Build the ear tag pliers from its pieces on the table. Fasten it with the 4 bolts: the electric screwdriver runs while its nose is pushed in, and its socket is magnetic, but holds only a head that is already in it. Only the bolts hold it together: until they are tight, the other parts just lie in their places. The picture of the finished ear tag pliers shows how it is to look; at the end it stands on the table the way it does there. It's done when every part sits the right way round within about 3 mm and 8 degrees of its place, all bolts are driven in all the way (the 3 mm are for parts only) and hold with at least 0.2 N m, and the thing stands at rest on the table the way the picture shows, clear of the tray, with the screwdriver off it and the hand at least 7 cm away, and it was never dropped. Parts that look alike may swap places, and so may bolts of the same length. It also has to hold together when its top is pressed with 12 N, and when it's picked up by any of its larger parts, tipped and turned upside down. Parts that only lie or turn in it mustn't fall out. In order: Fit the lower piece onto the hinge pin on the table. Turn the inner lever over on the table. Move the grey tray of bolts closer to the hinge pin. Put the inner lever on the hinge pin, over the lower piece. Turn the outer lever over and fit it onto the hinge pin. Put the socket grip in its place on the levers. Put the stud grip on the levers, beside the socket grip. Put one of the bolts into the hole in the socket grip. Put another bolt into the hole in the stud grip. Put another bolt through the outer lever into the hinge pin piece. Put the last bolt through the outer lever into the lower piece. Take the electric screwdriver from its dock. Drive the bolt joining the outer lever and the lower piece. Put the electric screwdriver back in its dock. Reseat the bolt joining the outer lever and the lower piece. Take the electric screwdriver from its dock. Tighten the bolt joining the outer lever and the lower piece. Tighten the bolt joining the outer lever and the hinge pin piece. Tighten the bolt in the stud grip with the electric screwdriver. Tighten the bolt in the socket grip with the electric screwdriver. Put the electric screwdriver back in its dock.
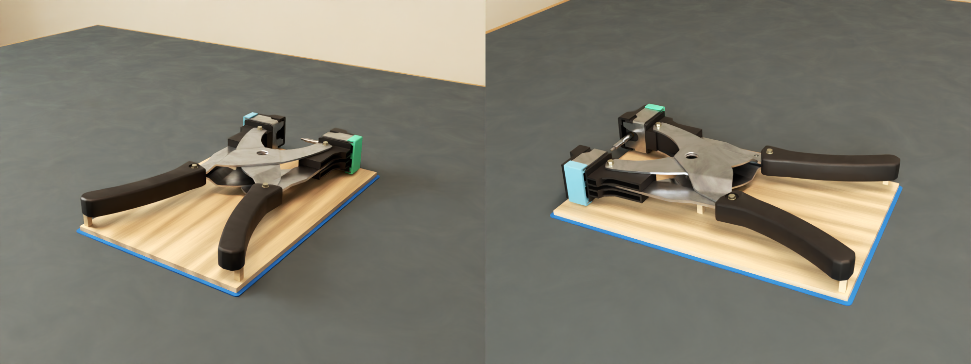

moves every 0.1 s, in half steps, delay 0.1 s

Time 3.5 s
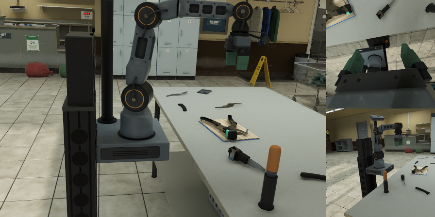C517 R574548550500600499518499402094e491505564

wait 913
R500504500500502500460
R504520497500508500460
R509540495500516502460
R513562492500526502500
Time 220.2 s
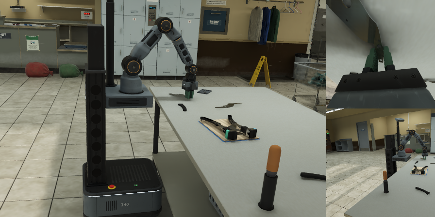C517 R555639774499600500588501548015e506521759

R500508498500500498496
hold
R500498500500500500496
R500498502500500502497
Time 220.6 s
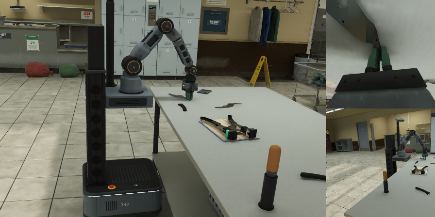C517 R555641774500600500588500548010e508522760

R500500500500500502497
hold
hold
R500500500
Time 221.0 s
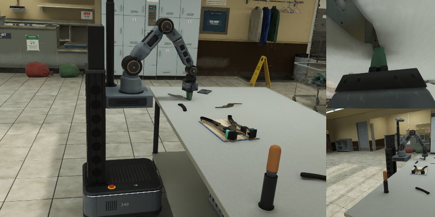C517 R555641774499600500588501548000e508522760

hold
hold
hold
hold
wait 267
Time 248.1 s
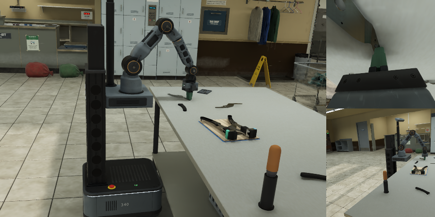C517 R555641774499600500588501548000e508522760

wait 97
R500494500
R500486502500500500540
R505478509500504500540
R515474520500510500540
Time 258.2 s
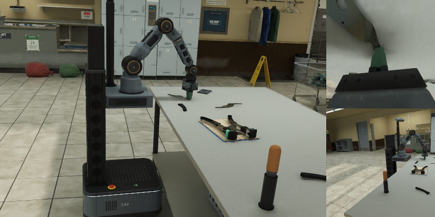C517 R555639774499600500588501548000e507521759

R524476539500518500540
R535478557500526498540
R544486576500534500540
R553494587500540500540
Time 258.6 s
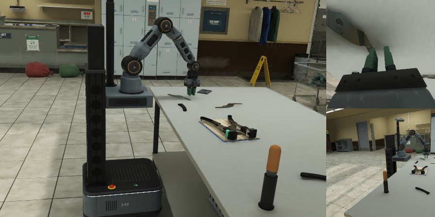C517 R559634782500600500593500537024e506521762

R558498592500542500540
R556496593500544500540
R554494591502544500540
R554494593502544498534
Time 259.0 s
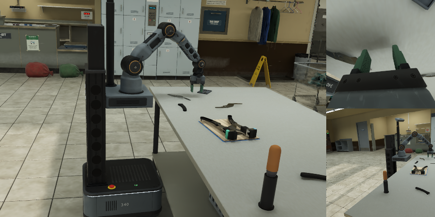C517 R571633801499600499600501507060e512530771

R557496595500542498500
R556496593500542500500
R551500583502540500500
R543506572502534498500
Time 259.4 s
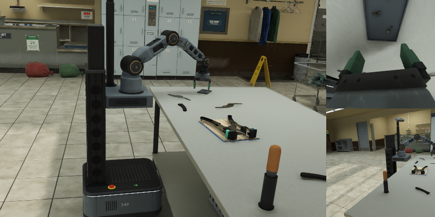C517 R582632820500600499597500476094e518543781

R533510556500526498500
R522510537500516500500
R513506518502508500500
R505504507
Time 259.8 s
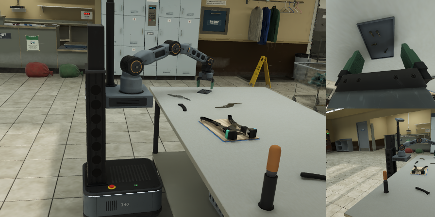C517 R589633832500600499590500457094e522559787

hold
R500500500
hold
hold
hold
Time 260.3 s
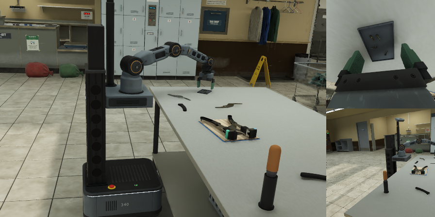C517 R589634833500600500590500456094e522560787

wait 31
R500502500
R500508500
R498516500
R498522500
R496526501
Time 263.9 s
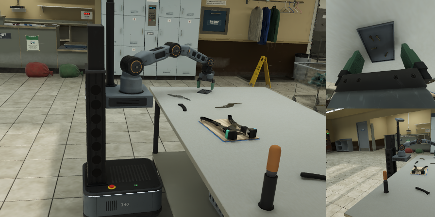C517 R589635833500600500590500456094e523561788

R498524500
R500518502500502500500
R500510502
R500506500
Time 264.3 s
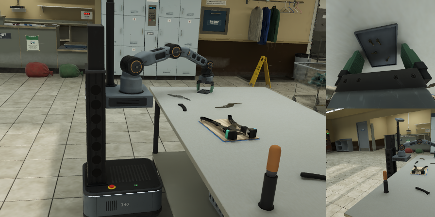C517 R589640833500600500590500456094e523563788

hold
hold
R500500500500500500460
R500500500500500500460
R500500500500500500460
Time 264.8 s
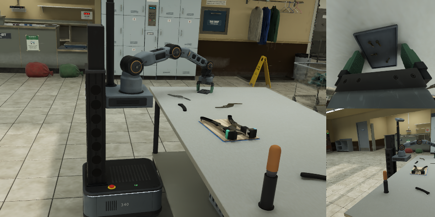C517 R589641834500600500590500455094e523563788

hold
R500500500500500500460
R500500500500500500460
R500500500500500500490
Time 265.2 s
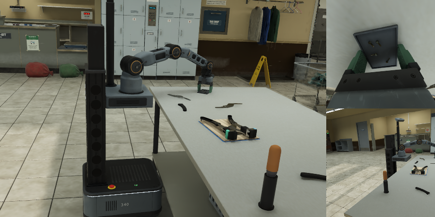C517 R589641834500600500590500456078e523564788

R500500500500500500490
R500500500500500500490
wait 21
R500494498
R497488496
R497478490
R493468481500498500500
R489462467500496500500
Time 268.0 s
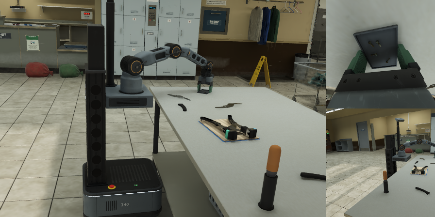C517 R589641833500600500590500456078e523562788

R483468454500496500500
R481478442500496500500
R478486436500494500500
R480488434500494500500
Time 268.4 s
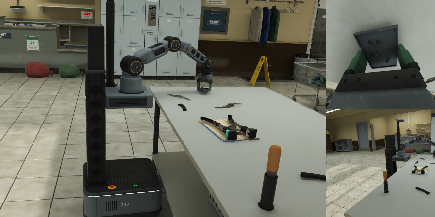C517 R586635824500600500591500458078e521550783

R480488432500494500500
R480490432498494500500
R478492433498494500500
R480492434500494500500
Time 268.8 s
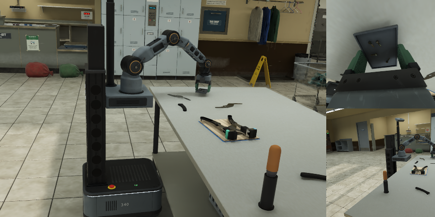C517 R582634810500600500593500463078e518539776

R478492433500494500500
R478490431500494500500
R475490429500494500500
R478490431500494500500
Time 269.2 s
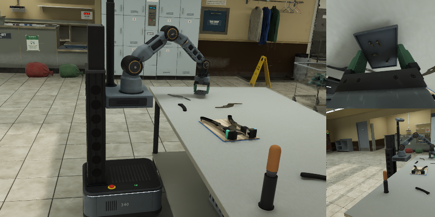C517 R577634796500600500594500467078e515532769

R478490433500494500500
R480492434500494500500
R478494433498494500500
R478494433498494500500
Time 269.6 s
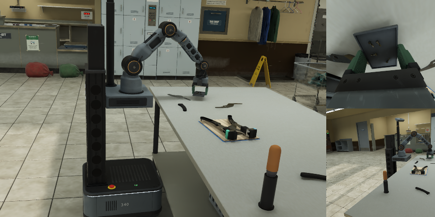C517 R573633781501600500596500472078e512527762

R478494433500492500500
R480492434500494500500
R478492435500494500500
R478492435500494500500
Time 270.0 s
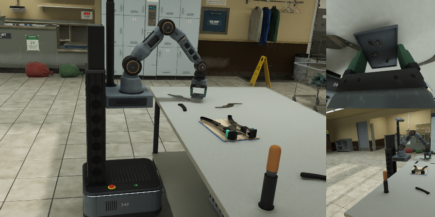C517 R568633767500600500597500476078e510523755

R478494433500494500500
R478494433498494500500
R476494431498494500500
R476494433500494500500
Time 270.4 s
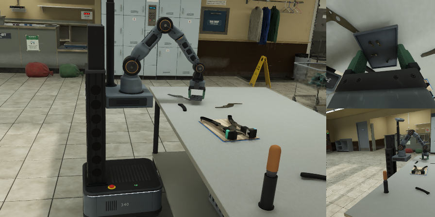C517 R564633753501600500598499481078e507520749

R476494435500494500500
R478494436500494500500
R478494435500494500500
R478494435500494500500
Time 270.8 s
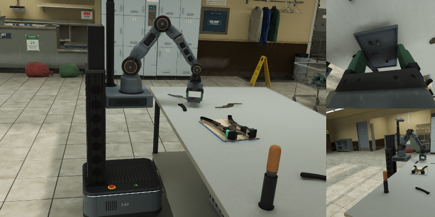C517 R559633739501600500599499486078e504518742

R476492433500494500500
R476492433500494500500
R476494433498494500500
R478494433498494500500
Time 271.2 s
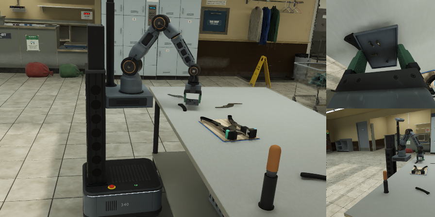C517 R555632725500600500600500490078e502517736

R478492435500494500500
R478492435500494500500
R480494434500494500500
R480496432500494500500
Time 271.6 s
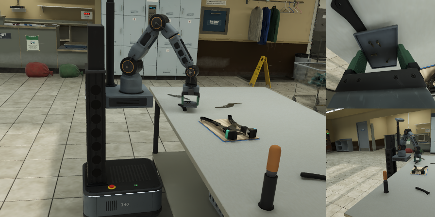C517 R550632713500600500600500494078e500516730

R478496433500494500500
R478494433498494500500
R480494432498494500500
R480498432500494500500
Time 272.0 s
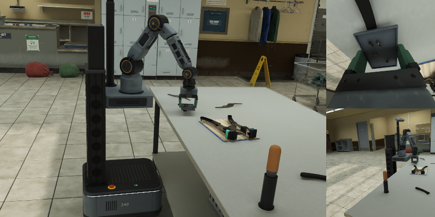C517 R545632697500600500600500499078e498517724

R478502435500494498500
R478508436500494498500
R481510442500494500500
R487514453500496500500
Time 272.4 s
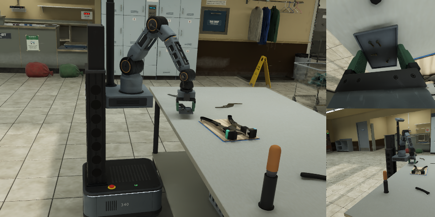C517 R541634683501600500600499504078e497519717

R491518467498496500500
R495518482
R499512492
R500506498
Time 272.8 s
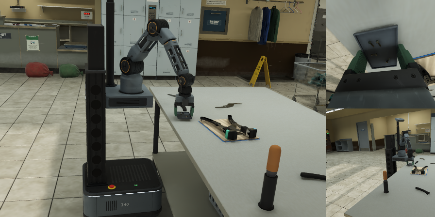C517 R539638675500600500600500507078e498523711

R500502500
hold
R500496500
hold
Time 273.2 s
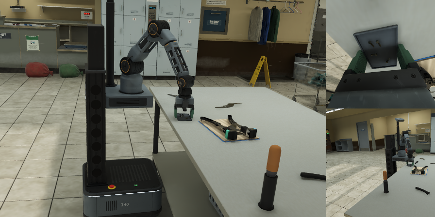C517 R539641675500600500600500507078e499524710

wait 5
R498500500500500500514
R500500500500500500512
hold
hold
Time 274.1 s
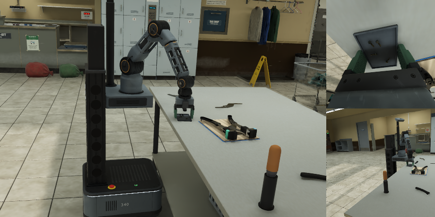C517 R539641675500600500600500507084e500524710

R498500502
hold
hold
hold
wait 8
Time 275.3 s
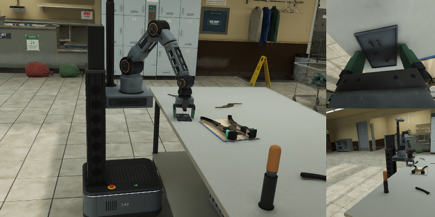C517 R539641675500600500600500507090e499524710

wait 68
R500492500
R500482502
R502472512500496500500
R506466525500492498500
R509464549500484498500
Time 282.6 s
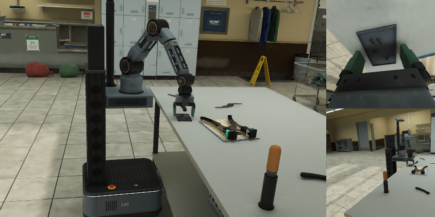C517 R539637676500600500600500508090e498522712

R512466569500478498500
R515466585500472498500
R516464595500468498500
R519464602500466498500
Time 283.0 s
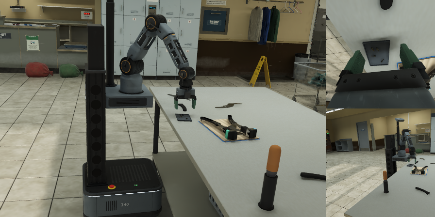C517 R541630689502600499597498522090e494516721

R519468602500466498500
R519468602500466498500
R519468600499466496500
R517468603499468496500
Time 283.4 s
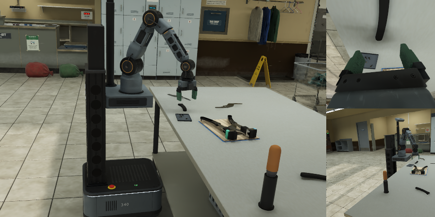C517 R545623710504600499589497545090e490511733

R515470603502468498500
R517468603502466498500
R517468603500466498500
R517468603500466498500
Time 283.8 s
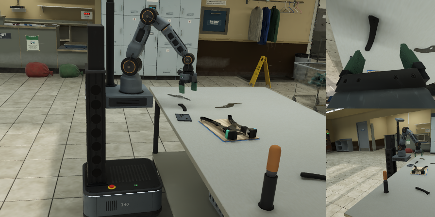C517 R548616732506600499576496565090e484508741

R517470603499466496500
R518470596501468496500
R517470588502472498500
R515476573502476500500
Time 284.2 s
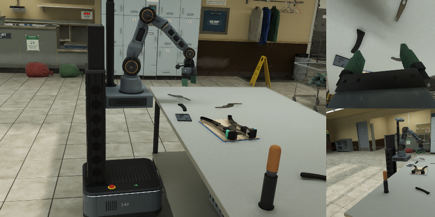C517 R552610753508600500558495581090e481507747

R510484553500482500500
R504492530500490498500
hold
R502498502502500500500
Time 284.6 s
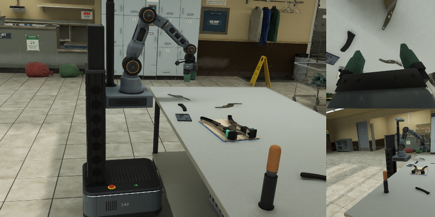C517 R554606764509600500547495588090e481507750

hold
hold
hold
hold
hold
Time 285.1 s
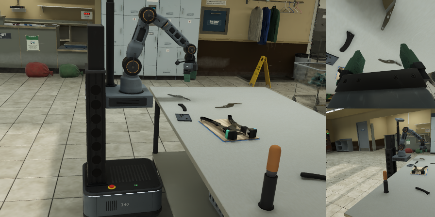C517 R554606764509600501547495588090e481507750

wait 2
R500500498 B498500496
R501500492500502500500 B495500489
R502500484500504500500 B492500480
R504500475500506500500 B489500472
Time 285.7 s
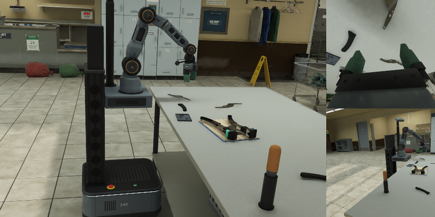C517 R553606762509600501548495588090e481507749

R504500473500508500500 B486500466
R502500471500508500500 B483501459
R500500474500506500500 B480501452
R500500474500506500500 B477501446
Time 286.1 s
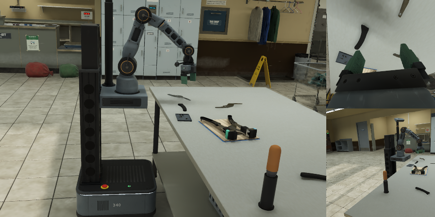C517 R549606743509600500562495578090e476507743

R500500476500506500500 B474501441
R498500476500506500500 B472502434
R497500478500506500500 B471502429
R495500479 B469502425
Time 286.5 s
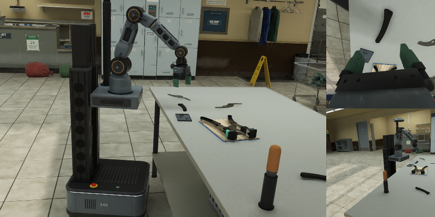C517 R536606718509600498578495563090e465507735

R496498484498504500500 B467502424
R496498486498504500500 B465503418
R494500487500504500500 B464503415
R494500487 B463503414
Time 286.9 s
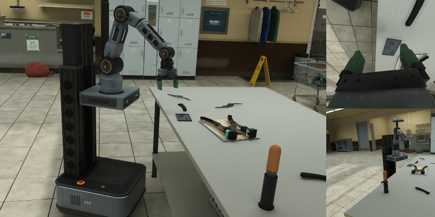C517 R512606693507600495591495541090e450507728

R495500493500502500500 B463503415
B463503413
R498500498 B463503413
B463503414
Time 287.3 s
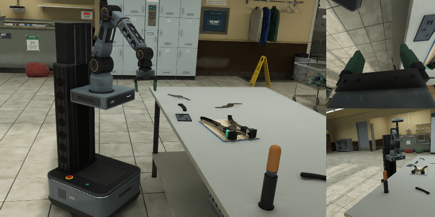C517 R485606676506600494598495518090e431507726

R500500500 B464503416
R504500501 B465503418
R507500503 B466503421
R509500507500498500500 B468503425
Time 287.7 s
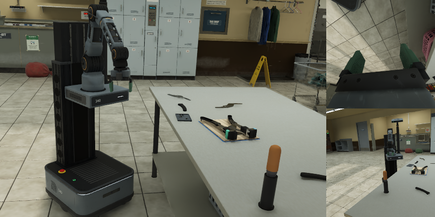C517 R449606666504600492599495491090e412507728

R511500508500496500500 B469503428
R513500508500496500500 B471502434
R515500508500496500500 B474502440
R519500507500496500500 B476502444
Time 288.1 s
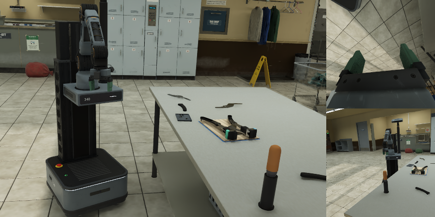C517 R424606667503600492596495473090e398507734

R519500507500496500500 B479502449
R519500507500494500500 B481502457
R522500509500494500500 B484501464
R524500509500494500500 B487501471
